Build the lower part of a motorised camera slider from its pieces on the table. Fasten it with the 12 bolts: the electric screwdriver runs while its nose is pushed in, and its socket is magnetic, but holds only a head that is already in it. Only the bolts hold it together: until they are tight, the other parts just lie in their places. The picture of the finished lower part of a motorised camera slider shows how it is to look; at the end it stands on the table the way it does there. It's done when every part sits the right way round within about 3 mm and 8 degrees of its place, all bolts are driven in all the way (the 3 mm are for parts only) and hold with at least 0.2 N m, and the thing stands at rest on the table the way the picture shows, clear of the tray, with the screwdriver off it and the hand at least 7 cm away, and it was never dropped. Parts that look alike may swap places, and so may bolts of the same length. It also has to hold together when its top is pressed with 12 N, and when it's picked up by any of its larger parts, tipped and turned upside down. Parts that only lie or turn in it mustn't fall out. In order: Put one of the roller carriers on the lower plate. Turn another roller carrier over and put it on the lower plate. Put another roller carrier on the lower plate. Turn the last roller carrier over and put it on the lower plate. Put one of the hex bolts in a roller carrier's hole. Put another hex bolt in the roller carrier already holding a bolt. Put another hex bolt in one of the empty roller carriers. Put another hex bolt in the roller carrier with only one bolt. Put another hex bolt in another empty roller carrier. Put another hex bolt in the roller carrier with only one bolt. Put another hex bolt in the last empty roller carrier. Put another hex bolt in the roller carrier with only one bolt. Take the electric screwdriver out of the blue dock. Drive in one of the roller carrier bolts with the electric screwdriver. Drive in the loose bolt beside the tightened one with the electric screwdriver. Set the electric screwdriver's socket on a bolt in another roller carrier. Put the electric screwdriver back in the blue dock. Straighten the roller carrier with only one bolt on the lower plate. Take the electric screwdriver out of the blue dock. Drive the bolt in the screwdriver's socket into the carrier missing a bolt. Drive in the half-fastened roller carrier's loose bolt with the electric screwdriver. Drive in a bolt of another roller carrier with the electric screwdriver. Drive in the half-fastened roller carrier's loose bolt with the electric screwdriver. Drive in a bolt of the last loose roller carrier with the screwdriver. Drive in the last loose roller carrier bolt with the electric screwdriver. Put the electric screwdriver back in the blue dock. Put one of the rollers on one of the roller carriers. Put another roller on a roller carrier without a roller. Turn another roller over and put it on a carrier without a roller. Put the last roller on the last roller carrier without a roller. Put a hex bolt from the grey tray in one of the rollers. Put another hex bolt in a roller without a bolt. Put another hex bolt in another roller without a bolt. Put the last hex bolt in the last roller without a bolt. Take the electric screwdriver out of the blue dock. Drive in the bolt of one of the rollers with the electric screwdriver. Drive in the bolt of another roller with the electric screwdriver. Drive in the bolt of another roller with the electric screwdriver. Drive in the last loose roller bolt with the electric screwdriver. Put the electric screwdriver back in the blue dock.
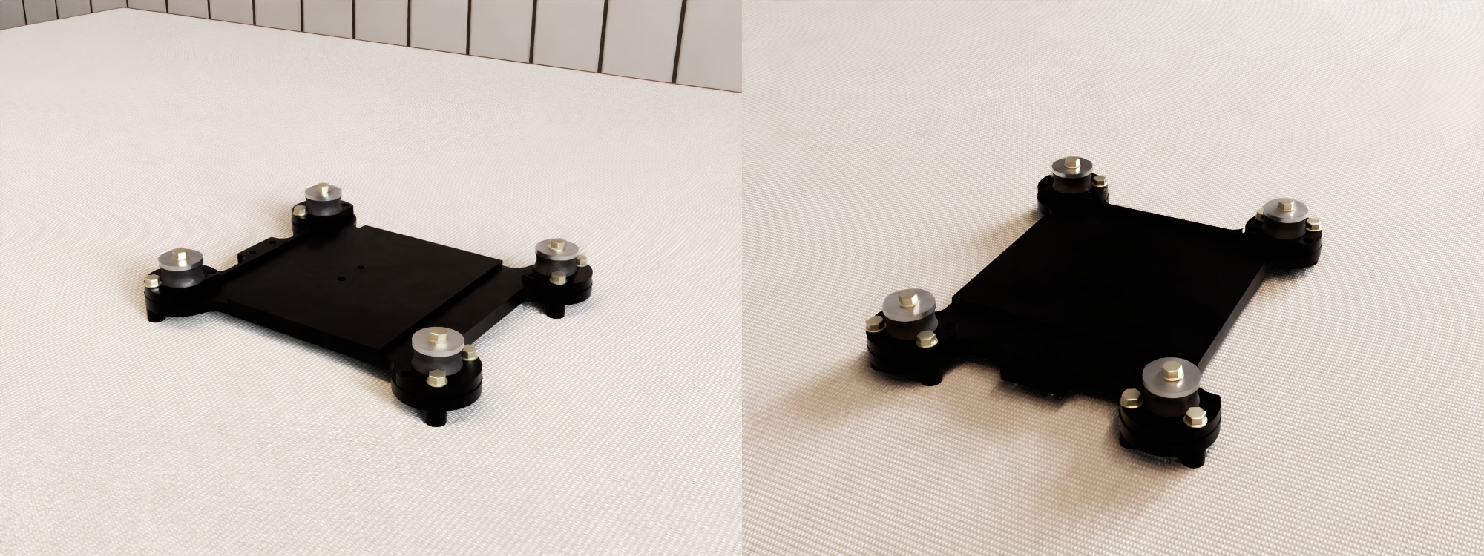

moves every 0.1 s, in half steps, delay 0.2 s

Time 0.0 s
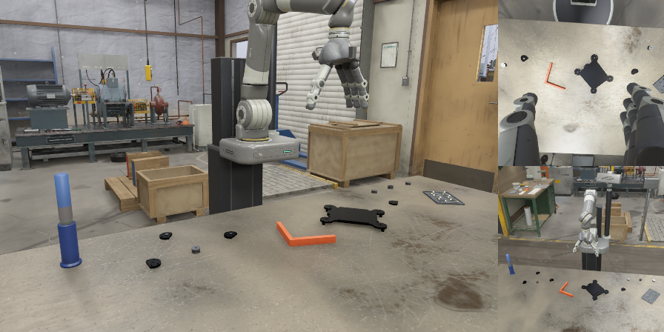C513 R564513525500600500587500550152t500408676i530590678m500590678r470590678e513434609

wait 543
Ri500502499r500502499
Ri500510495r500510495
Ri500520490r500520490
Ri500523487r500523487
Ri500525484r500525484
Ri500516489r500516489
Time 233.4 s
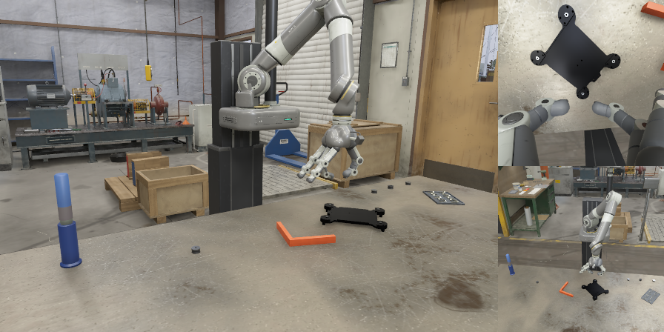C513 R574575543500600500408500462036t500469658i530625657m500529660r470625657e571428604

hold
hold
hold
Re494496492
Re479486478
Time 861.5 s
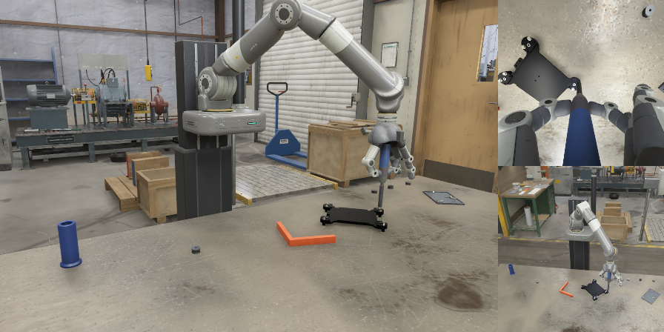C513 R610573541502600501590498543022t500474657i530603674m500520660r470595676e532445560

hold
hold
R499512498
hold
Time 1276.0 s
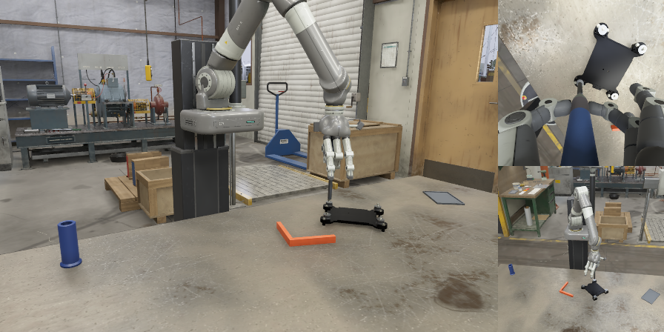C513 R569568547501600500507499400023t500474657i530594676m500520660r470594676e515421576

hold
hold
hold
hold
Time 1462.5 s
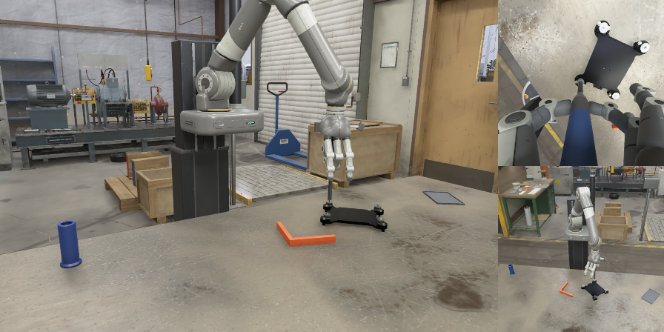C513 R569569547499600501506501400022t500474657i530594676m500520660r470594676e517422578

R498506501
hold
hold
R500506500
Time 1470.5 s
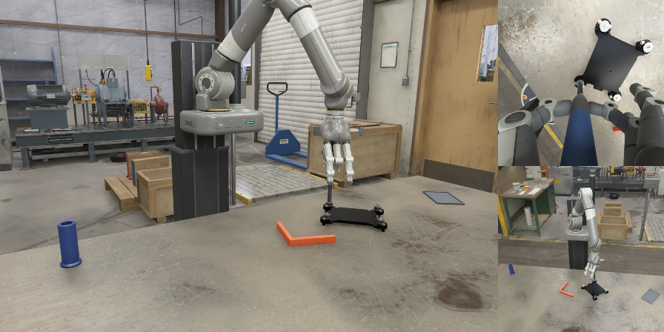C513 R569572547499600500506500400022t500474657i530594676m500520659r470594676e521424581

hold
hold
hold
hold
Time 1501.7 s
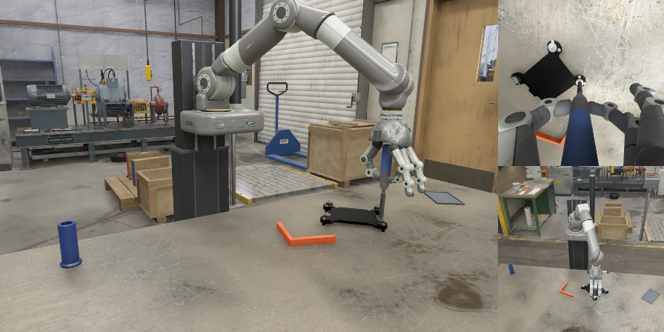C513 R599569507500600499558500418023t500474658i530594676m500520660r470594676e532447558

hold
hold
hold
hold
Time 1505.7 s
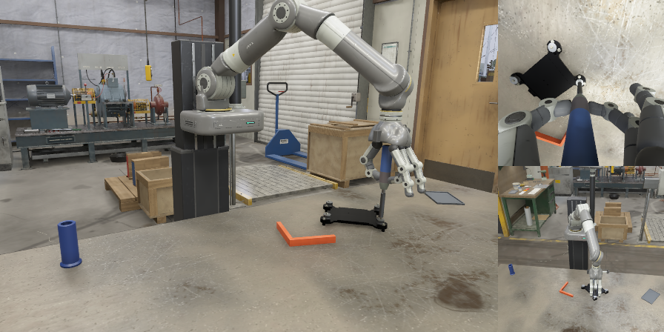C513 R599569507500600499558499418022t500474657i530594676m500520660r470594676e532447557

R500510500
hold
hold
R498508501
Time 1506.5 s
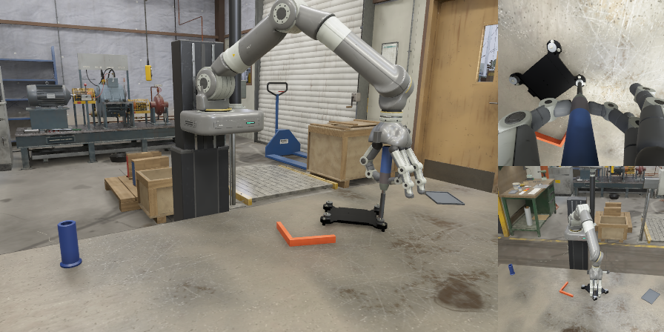C513 R599570507500600499558500418022t500474657i530594676m500520660r470594676e532448557

hold
R498510501
hold
hold
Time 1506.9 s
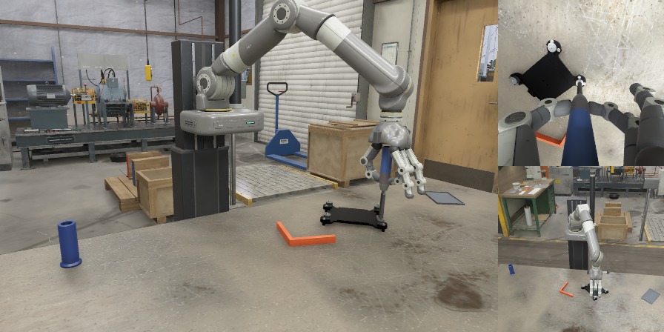C513 R599570507500600499558499418022t500474657i530594676m500520660r470594676e532448557

hold
hold
hold
hold
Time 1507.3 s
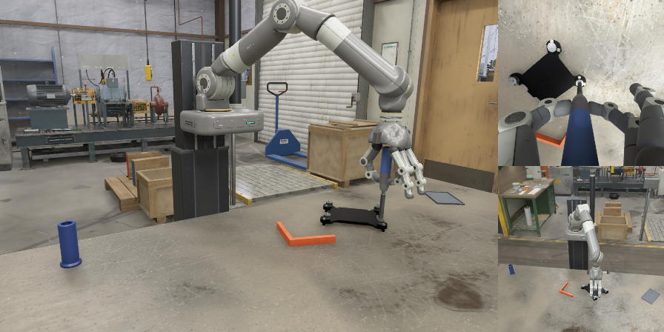C513 R599570507500600499558499418022t500474657i530594676m500520660r470594676e532448557

R497510500
R497516500
R498518501
R500518500
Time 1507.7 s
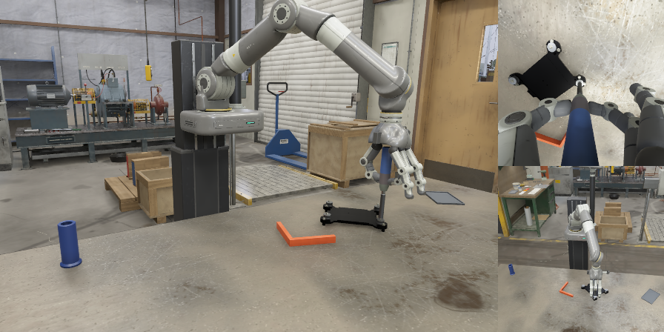C513 R599571507500600499558499418022t500474657i530594676m500520660r470594676e532448557

R498520501
R498522501
R498524501
hold
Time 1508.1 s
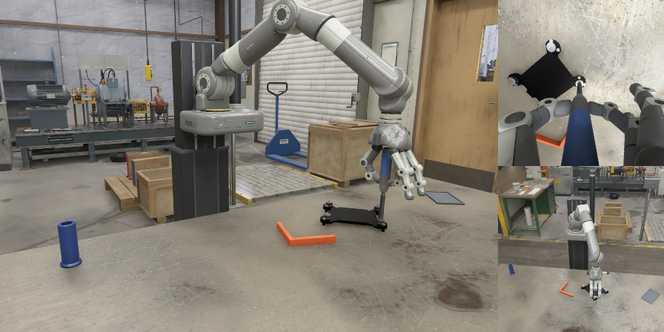C513 R599571507500600499558499418022t500474657i530594676m500520659r470594676e532449557

R498524501
R498526501
hold
hold
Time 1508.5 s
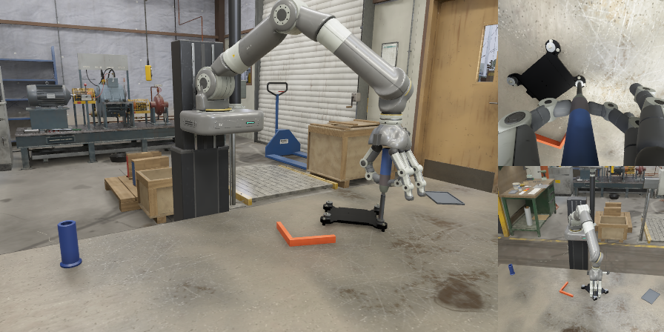C513 R599571507500600499558499418022t500474657i530594676m500520659r470594676e533449557

hold
R497526503
hold
hold
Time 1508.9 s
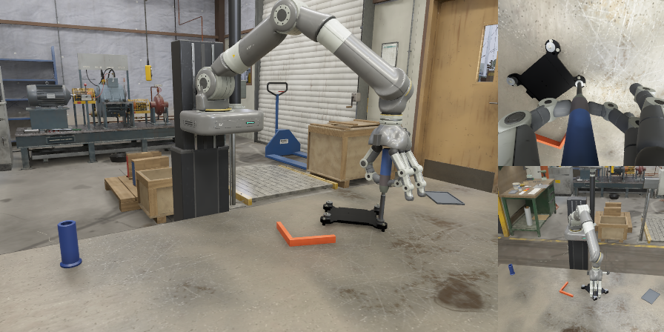C513 R599572507500600499558499418022t500474657i530594676m500520659r470594676e533449557

R498526501
hold
hold
hold
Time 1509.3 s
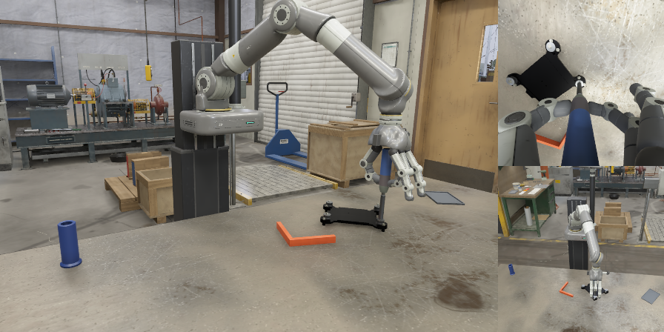C513 R599572507500600499558499419022t500474657i530594676m500520659r470594676e533449557

hold
hold
hold
hold
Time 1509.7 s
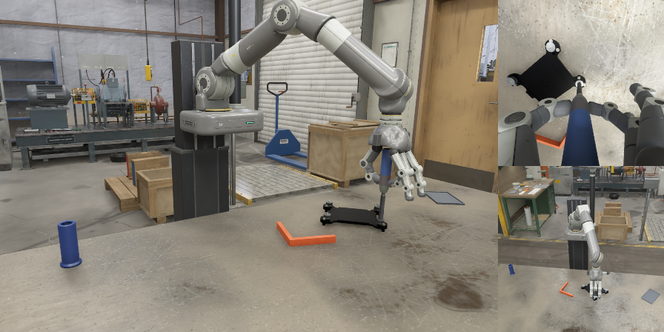C513 R599572507500600499558499418022t500474657i530594676m500520659r470594676e533449557

hold
hold
hold
hold
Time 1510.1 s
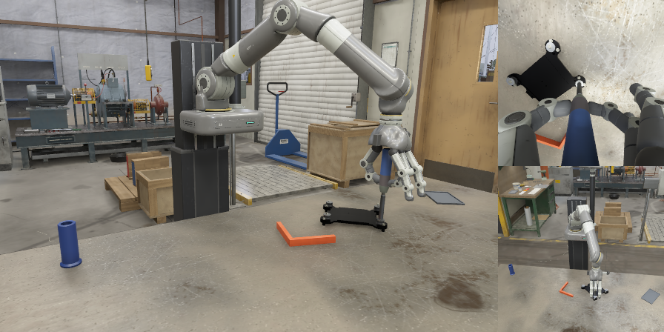C513 R599572507500600499558499418022t500474657i530594676m500520659r470594676e533449557

hold
hold
hold
Re511508507
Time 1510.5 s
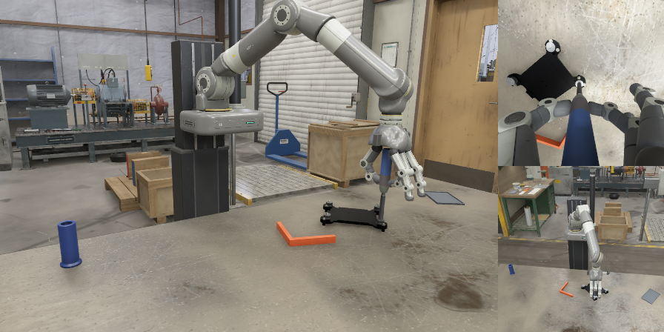C513 R599572507500600499558499418022t500474657i530594676m500520659r470594676e533449557

hold
hold
hold
hold
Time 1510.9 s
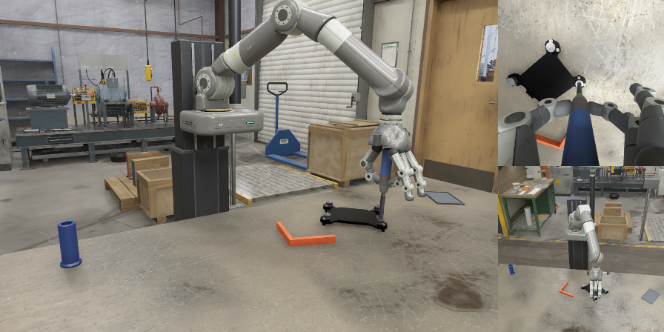C513 R599572507500600499558499418022t500474657i530594676m500520659r470594676e534449558

hold
hold
hold
hold
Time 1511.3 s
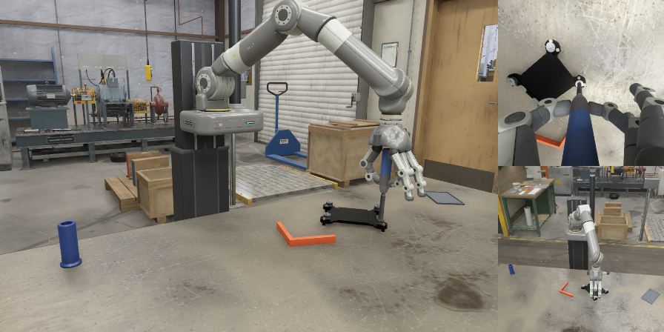C513 R599572507500600499558499418022t500474657i530594676m500520659r470594676e534449558

hold
hold
hold
hold
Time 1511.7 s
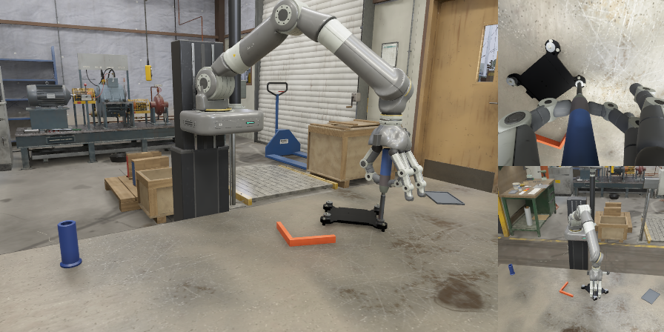C513 R599572507500600499558499418022t500474657i530594676m500520659r470594676e534449558

hold
hold
hold
hold
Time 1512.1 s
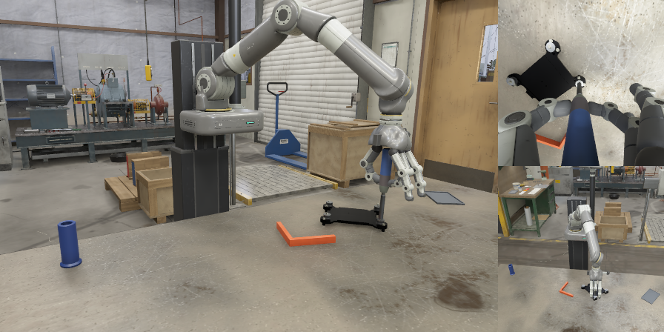C513 R599572507500600499558499418022t500474657i530594676m500520659r470594676e534449558

hold
hold
hold
hold
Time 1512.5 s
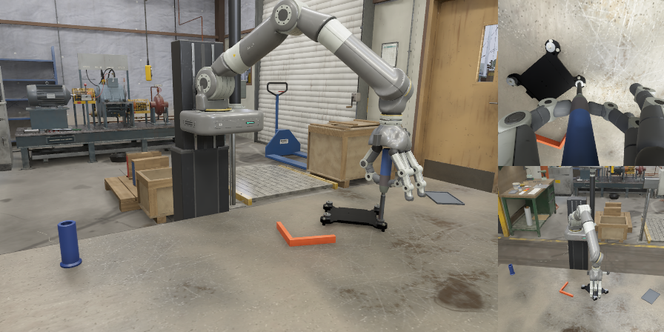C513 R599572507500600499558499418022t500474657i530594676m500520659r470594676e534449558

hold
hold
hold
hold
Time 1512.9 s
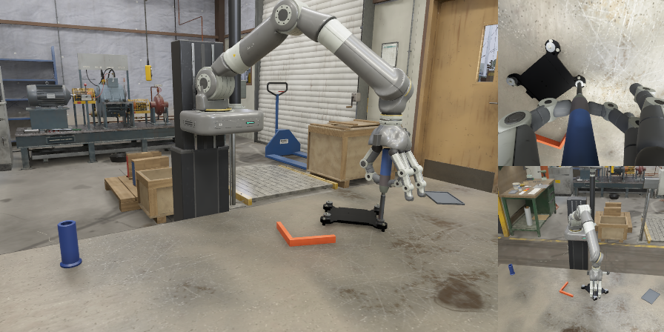C513 R599572507500600499558499418022t500474657i530594676m500520659r470594676e534449558

hold
hold
hold
R497526503499500498500
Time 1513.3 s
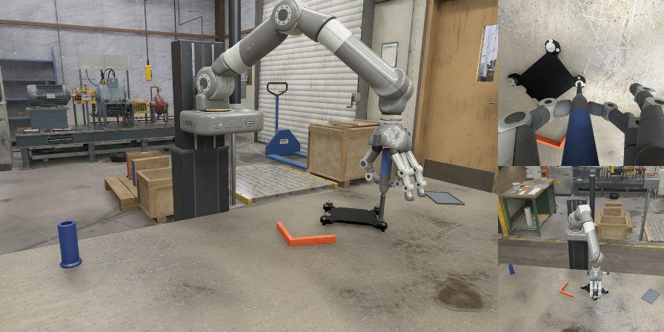C513 R599572507500600499558499418022t500474657i530594676m500520659r470594676e534449558

R491522511492500494500
R486520517485500489500
R484518521480500486500
R484516524479500484500
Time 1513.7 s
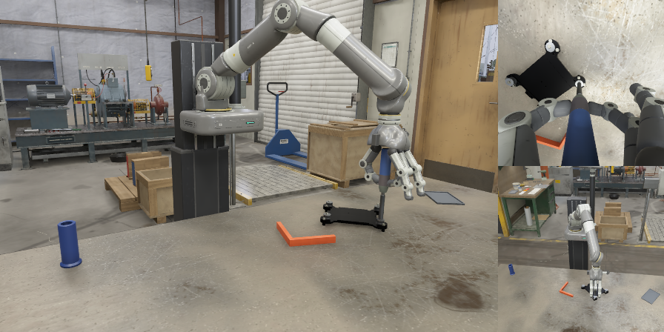C513 R599572508502600496558496418022t500474657i530594676m500520659r470594676e533447560

R484516524480500486500
R484518524480500486500
R482520525479500484500
R479520525479500484500
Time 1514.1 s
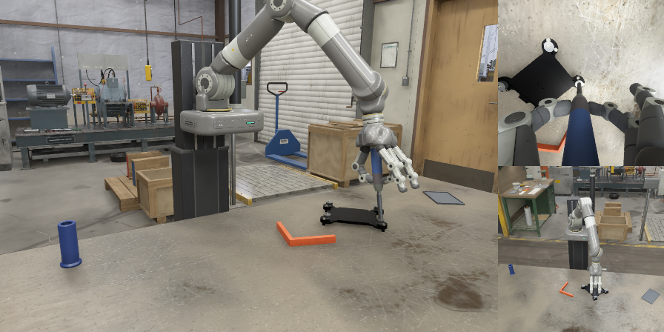C513 R596572512514597480556475421022t500474657i530594676m500520659r470594676e530435571

R481518524479500484500
R484512521481500487500
R490502513489500493500
R497496505496500498500
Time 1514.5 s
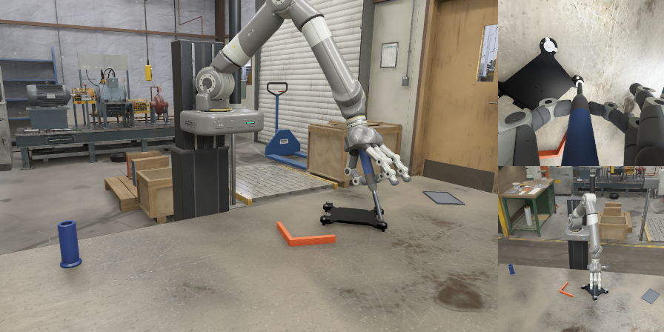C513 R593573516524591466552459426023t500474657i530594676m500520659r470594676e532432581

R500492500
R498488501
hold
hold
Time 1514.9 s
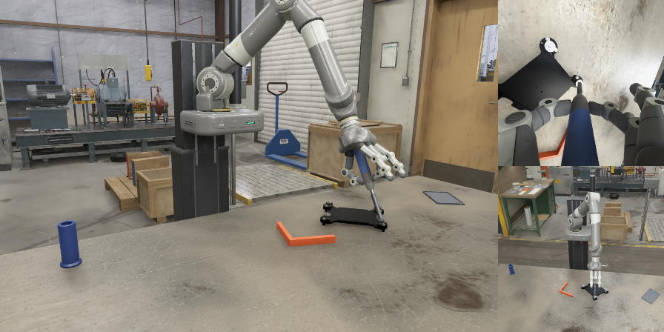C513 R592572518527588461551453428023t500474657i530594676m500520660r470594676e533431588

hold
R500498500
hold
hold
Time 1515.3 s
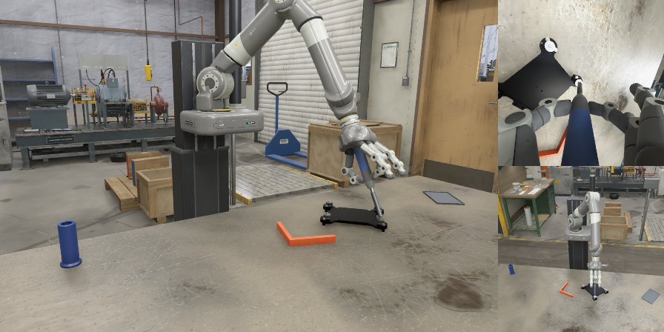C513 R591571518527588462551453428023t500474657i530594676m500520660r470594676e533431588

hold
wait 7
R505490493507500505500
R510476487513500510500
R516462481520510512500
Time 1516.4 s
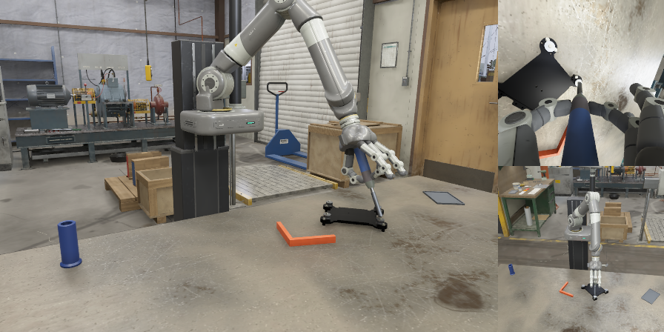C513 R591571518527588462551453428023t500474657i530594676m500520660r470594676e533431588

R521456488526524515500
R521466506520536512500
R518480521514544507500
R515488527511550504500
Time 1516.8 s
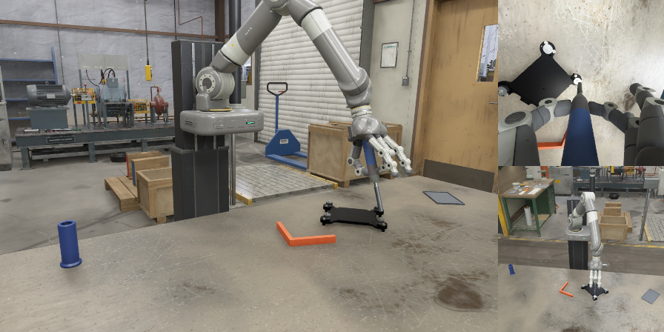C513 R594565515516595473548468418023t500474657i530594676m500520660r470594676e528430579

R513492525508552501500
R512494524507550502500
R512496527507550502500
R513496525508550501500
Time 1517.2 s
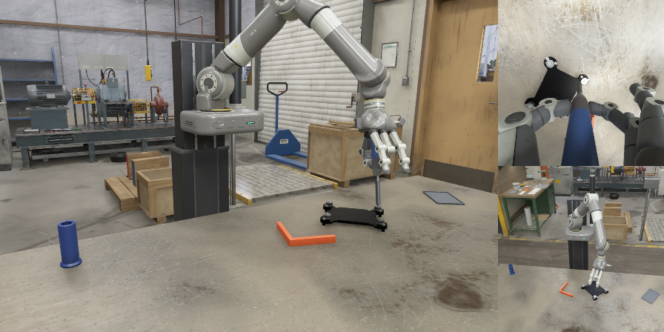C513 R598562520504597478515477404023t500474657i530594676m500520660r470594676e534433584

R511498522507550499500
R511498522509550498500
R511498525509550498500t500515492
R509500523507550496500
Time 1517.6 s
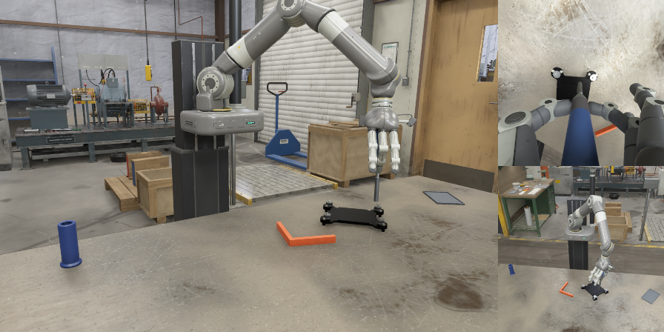C513 R600562526496599484476483404023t500474657i530594676m500520660r470594676e539437588

R511500522506550495500
R511502525506548495500
R509502523506548495500
R509504523506550495500
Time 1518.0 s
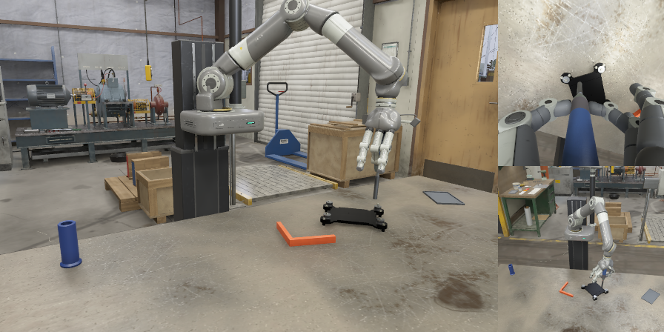C513 R603562531494599492440490420023t500474657i530594676m500520660r470594676e542440590

R509504523505548493500
R507506520503538495500
R504504515502526496500
R504502507500514497500
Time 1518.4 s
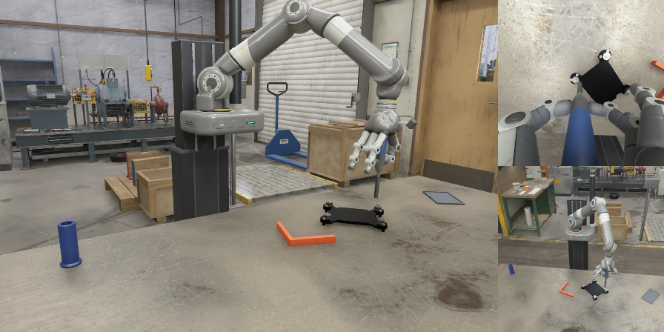C513 R605563538497600498413496452023t500474657i530594676m500520660r470594676e544442593

R501498502502504499500
hold
R497498500500500500500
hold
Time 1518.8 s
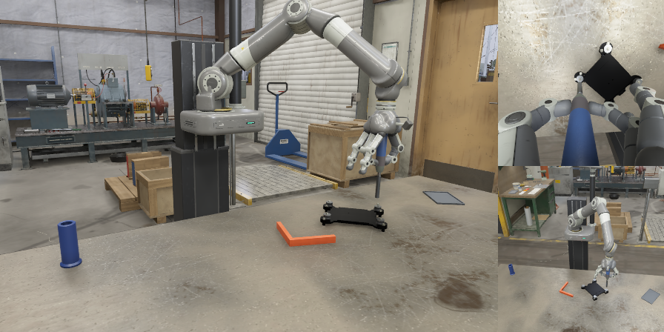C513 R606564539498600499408498460023t500474657i530594676m500520660r470594676e544442594

hold
hold
hold
hold
R500498500
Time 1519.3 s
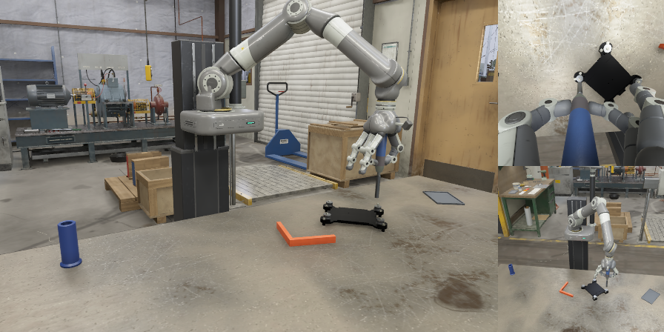C513 R606564539498600499408498460023t500474657i530594676m500520660r470594676e544441594

hold
hold
hold
hold
hold
hold
hold
hold
hold
Rm500476486
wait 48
Rt500516492
hold
Rm500476487
hold
hold
hold
hold
hold
hold
hold
hold
hold
hold
hold
hold
hold
hold
hold
hold
hold
hold
hold
hold
hold
hold
hold
hold
hold
hold
hold
hold
hold
hold
hold
hold
hold
hold
hold
hold
hold
R500502497
R504510492499500498500
R505514490
R502512496
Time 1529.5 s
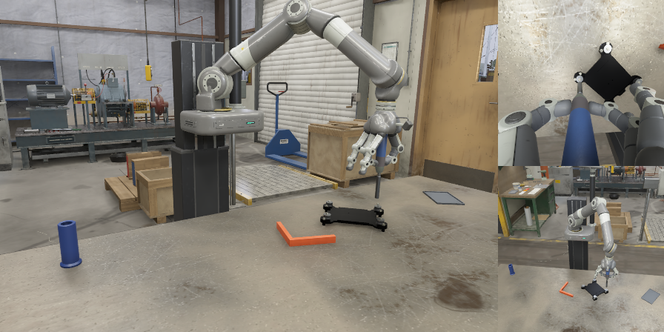C513 R606565538498600499408498460023t500474657i530594676m500520660r470594676e545442594

R500506500
hold
hold
hold
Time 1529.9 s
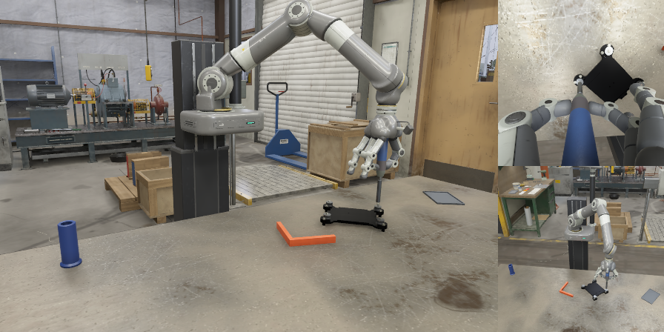C513 R606567538499600499408498460023t500474657i530594676m500520660r470594676e545444593

hold
hold
hold
hold
hold
hold
hold
hold
hold
hold
hold
hold
hold
hold
hold
hold
hold
hold
hold
hold
hold
hold
R502498499
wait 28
R497498500
hold
hold
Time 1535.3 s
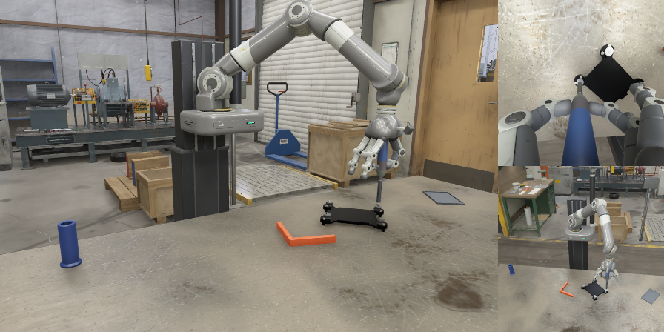C513 R607567537499600499408498460023t500474657i530594676m500520660r470594676e546444593

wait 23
R501498502
hold
hold
hold
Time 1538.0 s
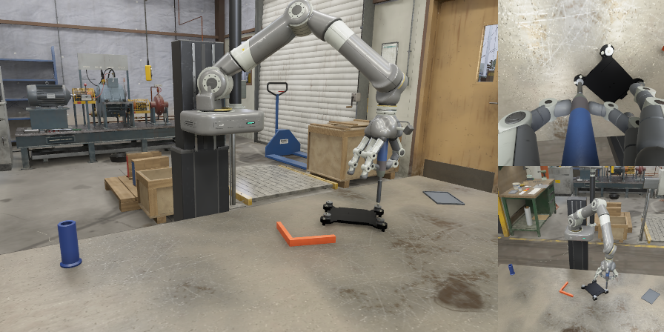C513 R607567538499600499408498460023t500474657i530594676m500520660r470594676e546444593

hold
hold
hold
hold
hold
hold
hold
hold
hold
Rt500516491
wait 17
R500500500
R500504500
R500504500
hold
hold
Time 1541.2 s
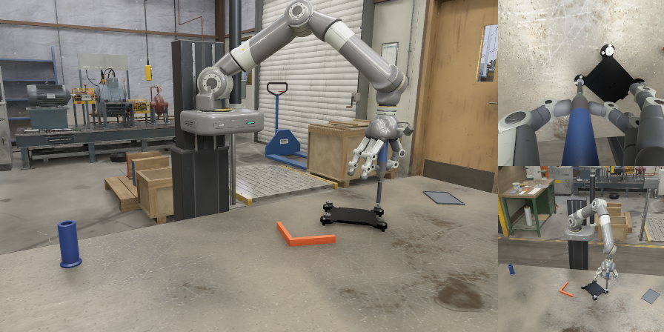C513 R607568538499600499408498460023t500474657i530594676m500520660r470594676e546444593

hold
hold
hold
hold
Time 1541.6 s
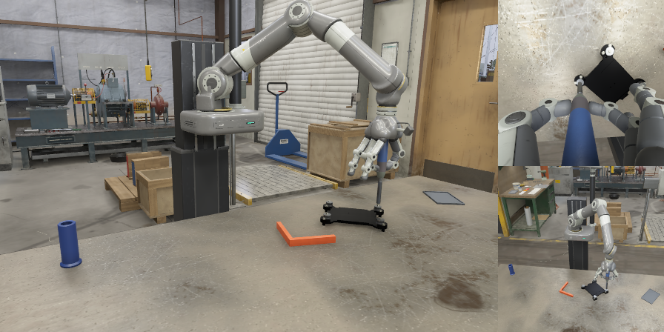C513 R607568538499600499408498460023t500474657i530594676m500520660r470594676e546444593

hold
hold
hold
hold
